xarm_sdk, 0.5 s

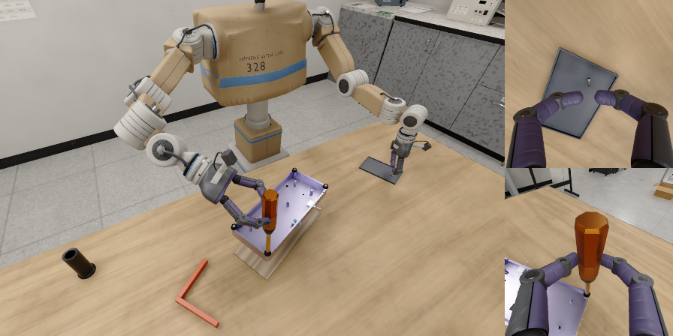R 647 -352 304, 68 57 -45, 64 -77 0, 22, tips 0 -19 145, 0 19 146. L 548 300 38, 5 5 -100, 72 -69 0, 13, tips 0 15 130, 0 -14 131. Base. Camera 911 -528 717, -65 35 -68, 49 87 -2
right.set_servo_cartesian([647.4, -352.0, 303.9, -179.8, -63.3, 39.7])
right.set_gripper_position(147)
right.move_thumb(0.0, -19.1, 145.3)
right.move_index(0.0, 19.3, 145.7)
left.set_servo_cartesian([548.4, 299.9, 37.6, -180.0, -3.9, 46.3])
left.set_gripper_position(85)
left.move_thumb(0.0, 14.9, 130.0)
left.move_index(0.0, -14.4, 130.6)
base.move(0.0, 0.0, 0.0)

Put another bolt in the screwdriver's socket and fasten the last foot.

right.set_servo_cartesian([646.7, -351.3, 304.0, -179.8, -63.4, 39.7])
right.set_gripper_position(48)
right.move_thumb(0.0, 7.8, 132.4)
right.move_index(0.0, -20.5, 122.3)
left.set_gripper_position(86)
left.move_thumb(0.0, 15.0, 130.1)
left.move_index(0.0, -14.0, 130.4)
base.move(0.0, 0.2, 0.0)
